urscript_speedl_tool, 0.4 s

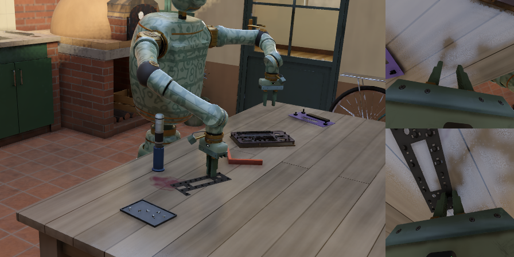R 99 677 1609, 0 100 0, -57 0 82, 14. L 401 581 2273, 0 100 1, -98 0 -22, 34. Base. Camera 692, 1 30 95, 100 -5 0

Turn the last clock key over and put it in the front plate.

speedl(in_tool([-0.001, 0.001, -0.043, 0.00, 0.00, 0.00]), a=5) # right
rq_move(234) # right
speedl(in_tool([0.000, 0.000, 0.000, 0.00, 0.00, 0.00]), a=5) # left
rq_move(176) # left
set_base([0.000, 0.000, 0.000])
